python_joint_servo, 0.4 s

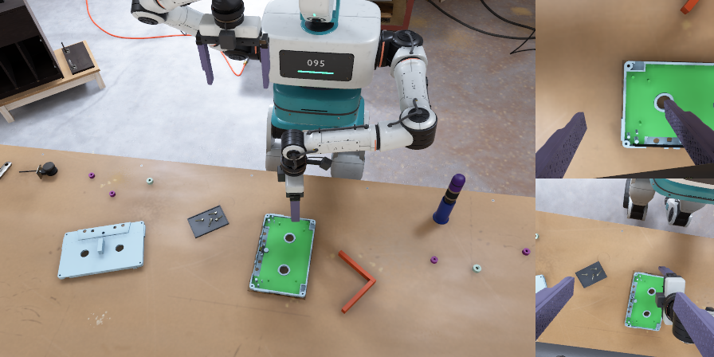R joints 144 36 -93 92 -43 115 -115, 329 -175 486, 0 0 -100, 0 100 0, 128. L joints 92 8 -97 91 92 -84 1, 416 -26 110, -1 1 -100, 99 15 -1, 100. Torso joints 327. Base. Camera 1151 72 1210, -59 -14 -80, -16 99 -5
right.servo_j([2.518, 0.636, -1.631, 1.599, -0.750, 2.012, -2.009])
right.gripper.move(0.128)
left.servo_j([1.611, 0.140, -1.691, 1.587, 1.613, -1.462, 0.021])
left.gripper.move(0.100)
torso.move(0.327)
base.move(0.000, 0.000, 0.000)

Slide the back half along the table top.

right.servo_j([2.523, 0.627, -1.629, 1.577, -0.747, 2.025, -2.014])
left.servo_j([1.559, 0.119, -1.765, 1.571, 1.559, -1.377, -0.138])
left.gripper.move(0.034)
torso.move(0.322)
